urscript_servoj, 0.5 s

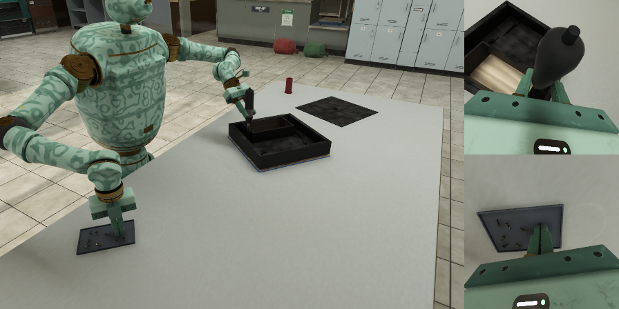R joints 56 72 -53 91 107 -99 82, 479 -481 775, 0 0 -100, 59 81 0, 2. L joints 80 56 -76 130 59 -79 85, 551 175 903, 71 -22 -67, -29 -96 1, 35. Torso joints 226. Base. Camera 1085 -910 1407, -43 75 -50, 87 49 0
servoj([0.9789, 1.2501, -0.9171, 1.5914, 1.8631, -1.7314, 1.4345]) # right
rq_move(251) # right
servoj([1.3975, 0.9792, -1.3334, 2.2611, 1.0215, -1.3875, 1.4779]) # left
rq_move(174) # left
set_torso([0.226])
set_base([0.000, 0.000, 0.0000])

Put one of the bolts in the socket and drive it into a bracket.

servoj([0.9778, 1.2483, -0.9180, 1.5890, 1.8606, -1.7304, 1.4333]) # right
rq_move(255) # right
servoj([1.3912, 0.9672, -1.3336, 2.2547, 1.0077, -1.3930, 1.4835]) # left
rq_move(255) # left
set_base([0.000, 0.000, -0.0006])
